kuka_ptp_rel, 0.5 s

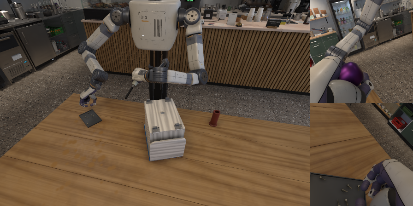R joints 10 52 -43 113 5 -88 111, 442 -352 77, 11 3 -99, 49 -87 2, 5, tips 17 33 106, 18 62 108, 6 43 74, -9 40 66, -21 39 59. L joints 28 15 -36 101 95 -93 -37, 344 -31 259, -51 -27 -82, 16 90 -40, 0, tips 36 -65 102, 20 -35 73, 5 -34 71, -9 -31 64, -21 -31 62. Torso joints 799. Base. Camera 1103 223 712, -77 -16 -62, -21 98 0

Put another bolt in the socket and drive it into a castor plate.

R: PTP_REL {A1 0.19, A2 -3.16, A3 -1.23, A4 -5.93, A5 -1.05, A6 0.17, A7 4.03}
R: GRIP(5.0)
L: PTP_REL {A1 -0.51, A2 -0.65, A3 -3.53, A4 0.76, A5 -4.34, A6 0.58, A7 -3.75}
